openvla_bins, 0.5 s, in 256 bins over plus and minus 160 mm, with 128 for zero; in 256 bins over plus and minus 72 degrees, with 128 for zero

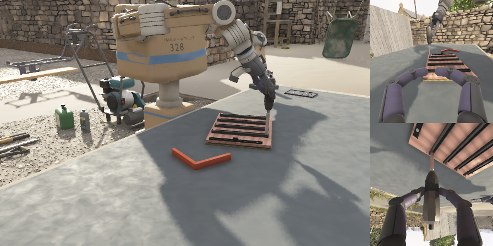R 276 -95 1095, 54 72 43, -29 -32 90, 22, tips 0 -19 145, 0 20 145. L 336 -145 1418, -22 32 -92, -98 -7 20, 12, tips 0 15 130, 0 -14 130. Base. Camera 1196, 0 -95 -33

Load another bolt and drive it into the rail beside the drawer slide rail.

128 129 129 128 128 128 14 128 128 128 128 128 128 128 128 128 128 128 128 25 128 128 128 128 128 128 128 128 128
